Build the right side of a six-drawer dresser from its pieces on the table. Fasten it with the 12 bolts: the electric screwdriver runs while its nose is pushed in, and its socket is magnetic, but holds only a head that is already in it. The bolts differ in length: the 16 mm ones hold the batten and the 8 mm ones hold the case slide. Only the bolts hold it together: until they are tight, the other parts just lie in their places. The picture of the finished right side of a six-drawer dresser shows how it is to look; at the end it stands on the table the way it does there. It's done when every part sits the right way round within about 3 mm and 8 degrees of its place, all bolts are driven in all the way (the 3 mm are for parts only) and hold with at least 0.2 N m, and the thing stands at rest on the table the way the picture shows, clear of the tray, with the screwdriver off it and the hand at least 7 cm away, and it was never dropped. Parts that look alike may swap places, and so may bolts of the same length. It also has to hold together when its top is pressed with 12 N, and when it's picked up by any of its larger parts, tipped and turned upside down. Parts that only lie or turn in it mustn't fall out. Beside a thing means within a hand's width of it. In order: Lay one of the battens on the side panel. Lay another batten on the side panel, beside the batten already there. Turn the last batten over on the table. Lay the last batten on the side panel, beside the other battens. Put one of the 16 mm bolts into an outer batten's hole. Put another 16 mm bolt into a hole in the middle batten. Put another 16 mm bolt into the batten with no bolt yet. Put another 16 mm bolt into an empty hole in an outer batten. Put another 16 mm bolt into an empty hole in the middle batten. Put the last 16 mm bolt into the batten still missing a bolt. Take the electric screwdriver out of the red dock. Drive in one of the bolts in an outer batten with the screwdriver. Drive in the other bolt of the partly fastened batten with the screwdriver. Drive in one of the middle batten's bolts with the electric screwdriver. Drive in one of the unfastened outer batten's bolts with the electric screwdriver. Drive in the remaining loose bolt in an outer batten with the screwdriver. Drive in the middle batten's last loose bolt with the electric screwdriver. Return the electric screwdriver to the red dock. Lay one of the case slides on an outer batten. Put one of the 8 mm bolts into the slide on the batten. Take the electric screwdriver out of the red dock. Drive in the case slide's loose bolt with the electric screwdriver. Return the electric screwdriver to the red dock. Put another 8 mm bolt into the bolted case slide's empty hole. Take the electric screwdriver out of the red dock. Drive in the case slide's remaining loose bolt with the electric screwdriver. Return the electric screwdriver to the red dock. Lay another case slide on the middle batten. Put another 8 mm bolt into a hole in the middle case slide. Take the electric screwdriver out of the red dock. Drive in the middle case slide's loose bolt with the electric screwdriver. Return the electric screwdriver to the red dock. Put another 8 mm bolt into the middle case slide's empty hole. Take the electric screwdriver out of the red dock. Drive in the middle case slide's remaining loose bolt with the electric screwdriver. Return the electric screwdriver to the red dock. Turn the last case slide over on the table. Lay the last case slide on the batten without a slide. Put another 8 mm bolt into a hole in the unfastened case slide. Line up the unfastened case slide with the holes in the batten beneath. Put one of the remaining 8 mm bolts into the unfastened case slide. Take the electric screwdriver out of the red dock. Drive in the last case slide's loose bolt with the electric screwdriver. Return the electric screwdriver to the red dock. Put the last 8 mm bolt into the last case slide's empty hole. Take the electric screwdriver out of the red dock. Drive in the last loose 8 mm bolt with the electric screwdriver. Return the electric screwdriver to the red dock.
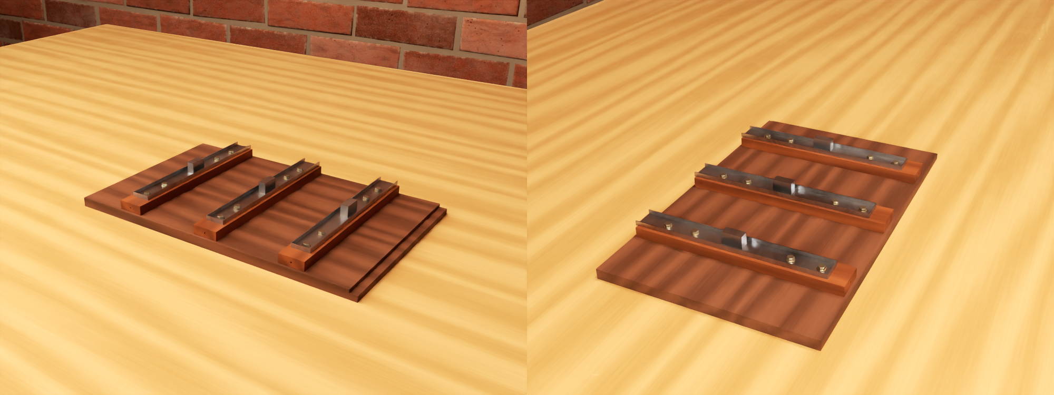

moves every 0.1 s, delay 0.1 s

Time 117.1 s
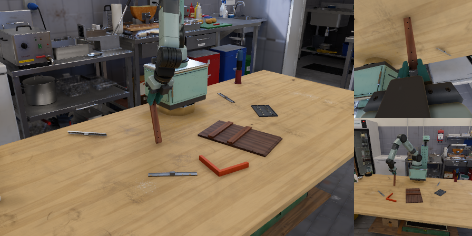C523 R480617561465580549419500442025e500508579

R505506489522500516500
R505508490519500513500
R505508492515499510500
R504506494510499507500
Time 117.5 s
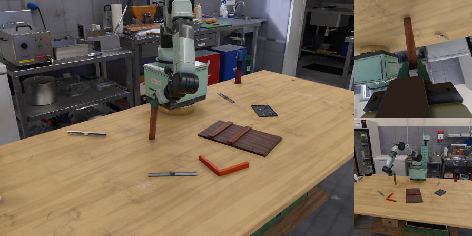C523 R483619557450552569419500442025e508528567

R501504497
R499502499501500501500
hold
R500500500
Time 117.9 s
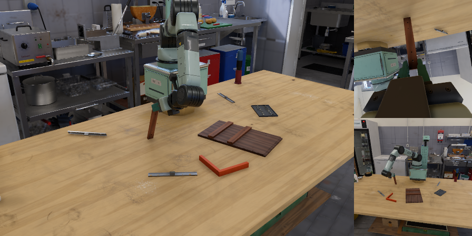C523 R483621555448545572419500441025e510532565

hold
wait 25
R502502497498500499500
R507506491494500496500
R512509484490500493500
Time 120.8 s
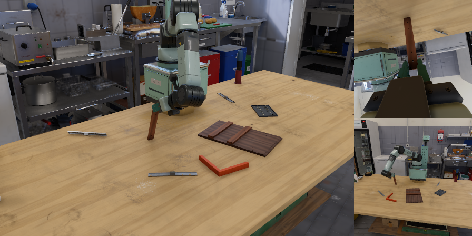C523 R485621554449549570419500441025e510531566

R517513479486500490500
R518515477484500488500
R517517478484500488500
R516518480484500488500
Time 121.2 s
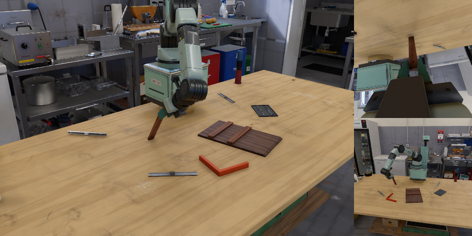C523 R492627544458570558419500441025e508528567

R516520480484500488500
R515522480484500488500
R513523481483501488500
R511524483483501488500
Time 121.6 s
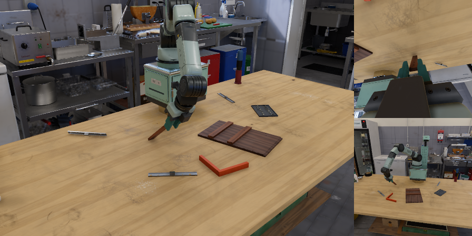C523 R498636536471587539419500441025e505525568

R510525484483500488500
R510525486484500488500
R509526488484500488500
R508526491484500488500
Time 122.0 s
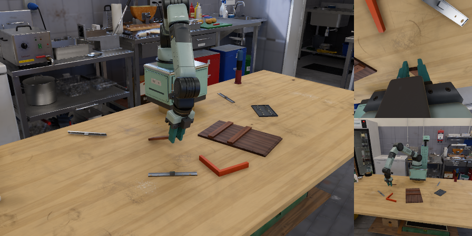C523 R502647529487598517419500441025e500525568

R506525493484500488500
R504523495486500490500
R504522496490500493500
R503518497494500496500
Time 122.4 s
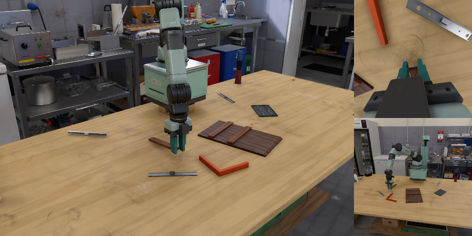C523 R505657527501600498419500441025e494527567

R501515498
R500510499
hold
hold
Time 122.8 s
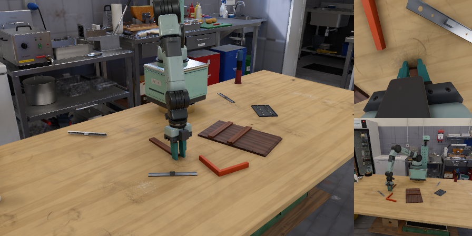C523 R505661526502600496419499441025e494530565

hold
hold
R500500500500500499515
hold
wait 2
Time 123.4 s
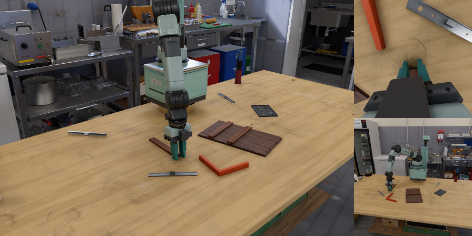C523 R505661526503600496419500441036e493530565

hold
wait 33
R500499500
R500490501
R498480503499500500500
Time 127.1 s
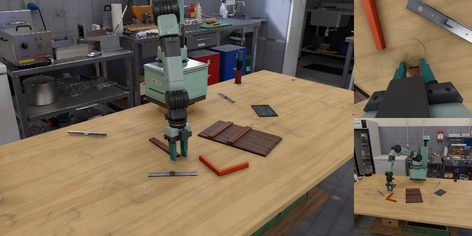C523 R505660527503600496419500441040e493529566

R491472508497500496500
R483469515494500492500
R476473522491500489500
R473481528489500488500
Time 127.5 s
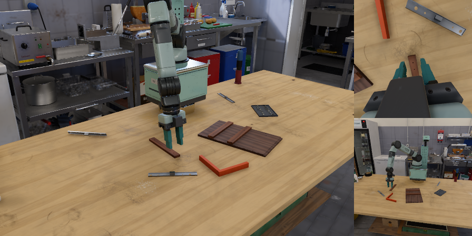C523 R499648533513598487419503441040e479517575

R472487533487500487500
R473491536485500487500
R475493537484500488500
R475495538483500488500
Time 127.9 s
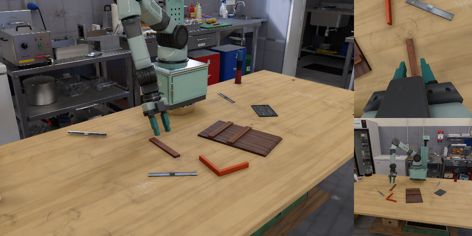C523 R487643548530589466420505440040e448516592

R479501534482501489500e433528552
R483507530483501491500
R489512523487501493500
R493516516491501496500
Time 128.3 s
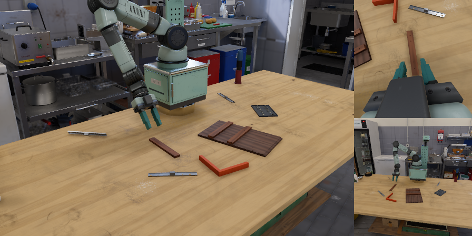C523 R479645561541574446420501440040e423529611

R497516508495501498500
R499514503
R499508500500500500500
R500503500
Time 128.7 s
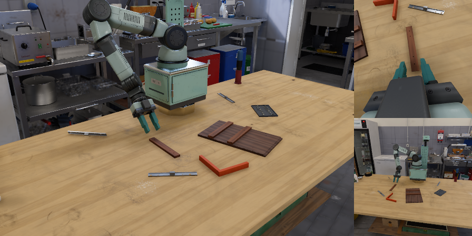C523 R479650563542570442419500441040e419537613

hold
hold
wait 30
R500492500
R501482500500500500520
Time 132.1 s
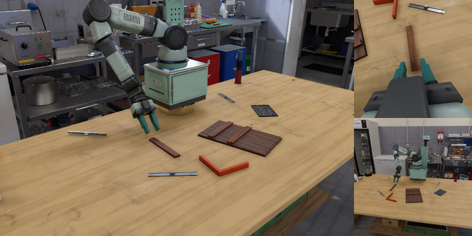C523 R479651563542570443419500441040e419537613

R504482490502500502500
R508489475505500504500
R510503472505500503500
R508517479504500502500
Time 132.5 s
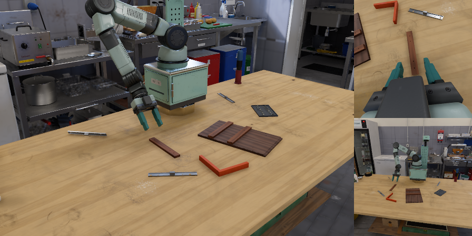C523 R481644556540574446420500441060e428528605

R504522489502500502500
R502519496
R500511499
hold
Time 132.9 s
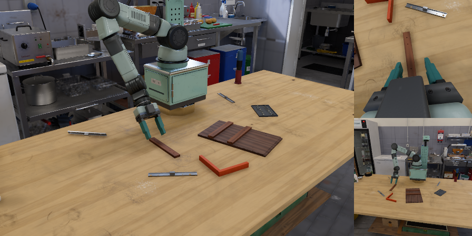C523 R483653552538576448420500441060e430534597

hold
hold
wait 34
R500500500501500500482
R502497499505500502500
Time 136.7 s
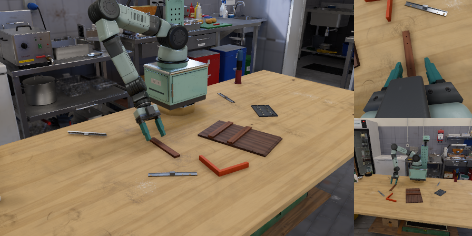C523 R483653552538577448419500441060e430534597

R504494497509500506500
R507496494516499511500
R509500492522499514500
R511502492523500516500
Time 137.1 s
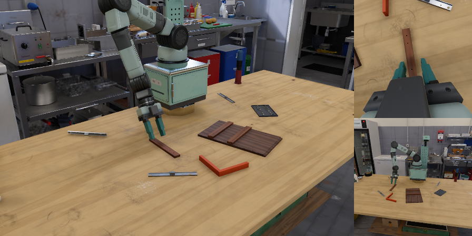C523 R485652550526591468420502440042e451521585

R512503493522500517500
R512504493520500516500
R508505494516500514500
R505508497510500509500
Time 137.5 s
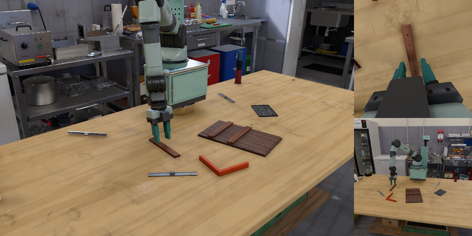C523 R489654547504600495420501440042e484517573

R503510499505500505500
R501508500
hold
hold
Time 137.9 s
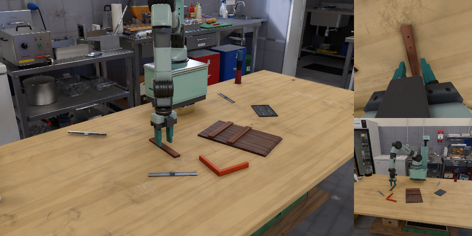C523 R490657547500600500420500441042e489520571

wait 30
R500501500
R500506500
R500511501
R499511501
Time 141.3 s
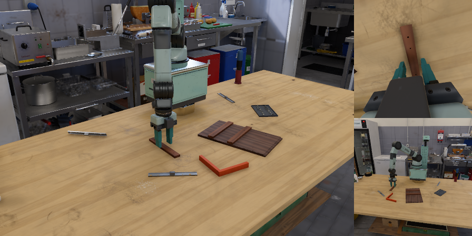C523 R490659547500600500420500440042e490522570

R499509500
hold
hold
R500500500
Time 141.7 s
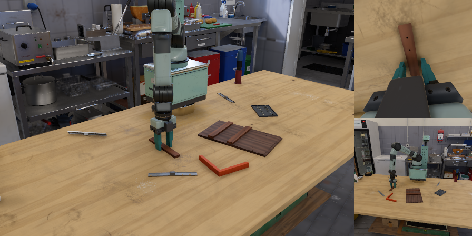C523 R490661547500600500420500440042e489524569

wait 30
R500500500500501500460
R500500500500501500460
R500500500500500500460
R500500500500500500470
hold
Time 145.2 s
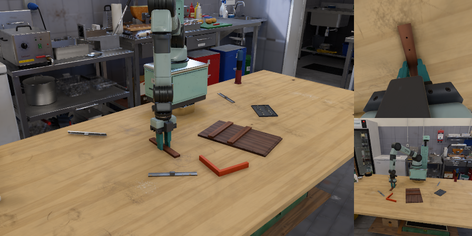C523 R490661547500600500419500441025e489524569

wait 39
R500494500
R501484501500499500500
R510476501500494500500
R524474500500485500500
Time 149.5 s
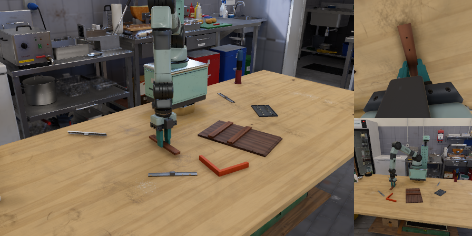C523 R492655547500600499421500438025e490519571

R536479501501478500500
R540488503501475500500
R542494503500474500500
R543496503500473500500
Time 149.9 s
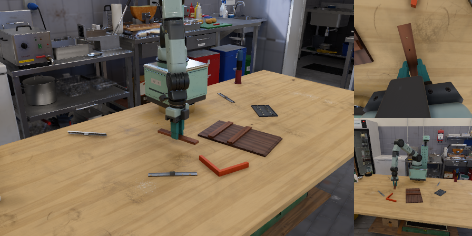C523 R508649548500600500448500414025e500514574

R544497502500473500500
R545497501500473499500
R547499501500473499500
R547500503500474500500
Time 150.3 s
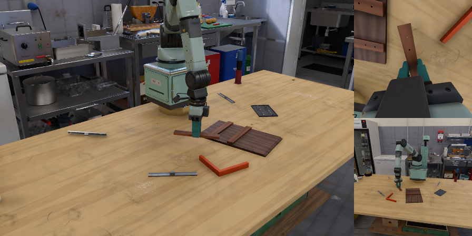C523 R528648549500600500487500401025e511514575

R548500504500474500500
R546500504500474500500
R546499503500475499500
R549499503500475499500
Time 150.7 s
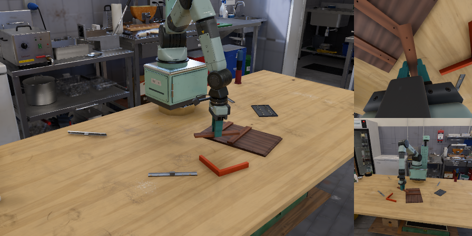C523 R549648551500600500526500403025e521517576

R550500504500476500500
R550502505499476500500
R549503506499477499500
R550503508500477499500
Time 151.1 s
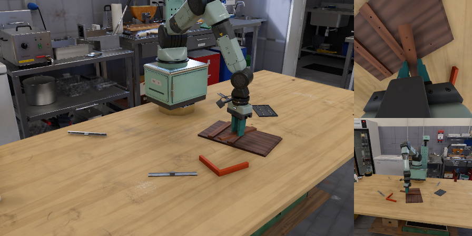C523 R571649553501600500559500419025e531522576

R545505508500480500500
R541508508500482500500
R530511507500487500500
R518514504500492500500
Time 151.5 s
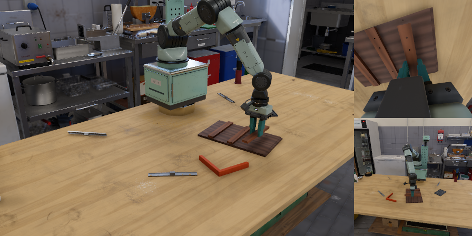C523 R587652556500600500578500437025e540530576

R510514503500495499500
R503512501
R500509501
hold
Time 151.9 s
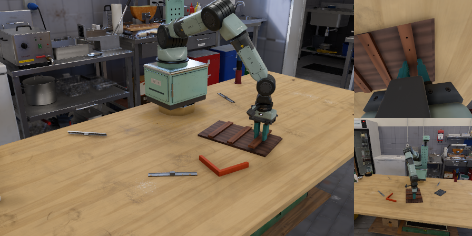C523 R590657557501600501581500441025e542535575

hold
hold
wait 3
R500500500500500501500
hold
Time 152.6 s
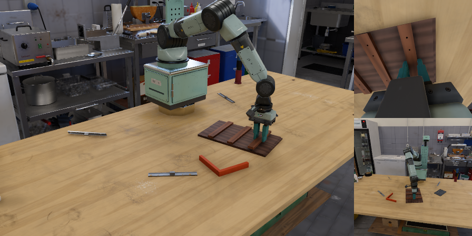C523 R590657557500600500581500441025e542535576

hold
hold
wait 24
R500502499
R500503499
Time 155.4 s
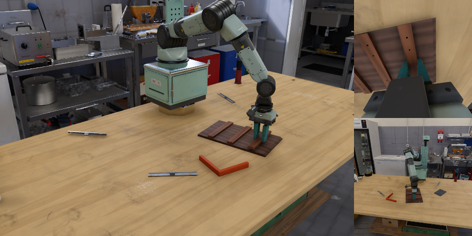C523 R590658557500600500581500441025e543535575

R500502499500500501500
R500501500
hold
R500501500
